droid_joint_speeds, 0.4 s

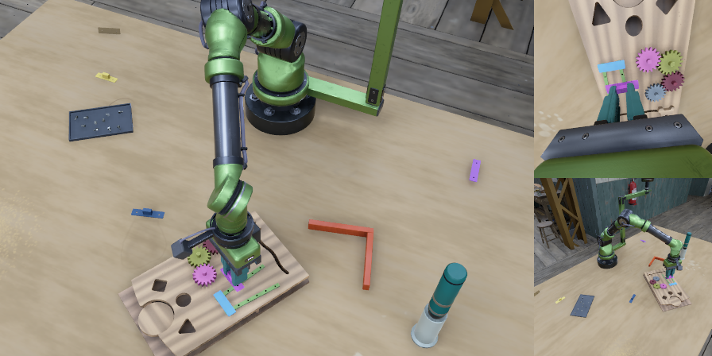R joints 3 43 28 80 -42 72 -142, 488 128 84, 2 0 -100, -49 -87 -1, 17. Camera 936 397 993, -57 -26 -78, -42 91 0

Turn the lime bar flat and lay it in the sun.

[-0.11, 0.07, -0.02, -0.04, -0.01, -0.02, 0.13, 1.00]
